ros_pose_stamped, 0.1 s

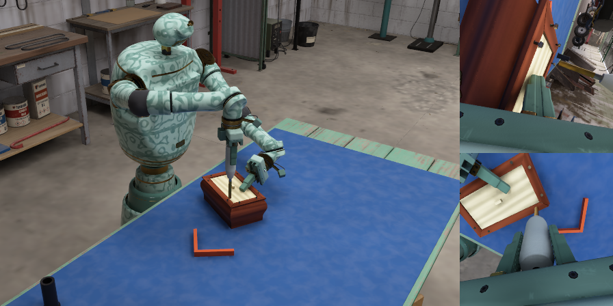R 581 -251 269, 1 0 -100, 76 -65 1, 37. L 575 -157 106, -8 -91 -40, -3 -40 92, 0. Base. Camera 1437 -1563 1087, -49 74 -45, 83 56 2
right_pose: {position: {x: 0.5807, y: -0.2506, z: 0.2685}, orientation: {x: 0.909, y: 0.417, z: 0.003, w: 0.004}}
right_gripper: {position: 0.0367}
left_pose: {position: {x: 0.5753, y: -0.1567, z: 0.1059}, orientation: {x: 0.837, y: -0.033, z: -0.024, w: 0.546}}
left_gripper: {position: 0.0000}
base: {forward: 0.0000, left: 0.0000, turn_left: 0.000}

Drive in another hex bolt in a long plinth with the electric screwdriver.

right_pose: {position: {x: 0.5813, y: -0.2508, z: 0.2688}, orientation: {x: 0.909, y: 0.417, z: 0.003, w: 0.004}}
right_gripper: {position: 0.0268}
left_pose: {position: {x: 0.5756, y: -0.1565, z: 0.1024}, orientation: {x: 0.840, y: -0.032, z: -0.024, w: 0.542}}
base: {forward: 0.0000, left: 0.0001, turn_left: 0.000}
